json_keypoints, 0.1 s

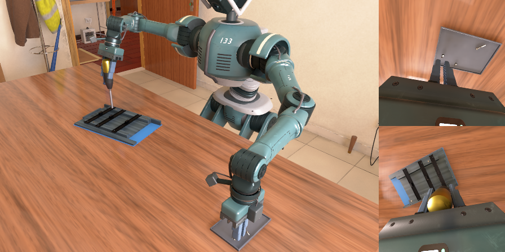R 422 -323 183, 34 4 -94, 10 -99 0, 37. L 556 512 37, 0 0 -100, -100 -4 0, 9. Base. Camera 1020 807 647, -60 -63 -50, -73 69 2
{"right": {"points": [381.8, -327.7, 295.8, 419.5, -294.8, 183.1, 425.2, -351.6, 182.9]}, "left": {"points": [555.4, 511.3, 156.6, 541.3, 511.0, 36.6, 570.4, 512.2, 36.7]}, "base": [0.0, 0.0, 0.000]}

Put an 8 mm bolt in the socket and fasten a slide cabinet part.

{"right": {"points": [382.6, -328.8, 290.9, 421.5, -314.6, 177.8, 423.5, -334.5, 177.8]}, "left": {"points": [555.9, 511.2, 157.1, 541.3, 511.0, 37.1, 570.8, 512.2, 37.1]}, "base": [0.0, -0.1, 0.000]}
